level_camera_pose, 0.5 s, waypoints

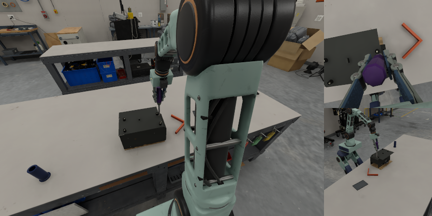R -18 403 562, -9 96 25, 95 1 32, 27. Base. Camera 691, 0 65 76, 100 0 0
R495601391491596525595501532027 B500500500

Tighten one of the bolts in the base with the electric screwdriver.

R495602391491597525595501532000
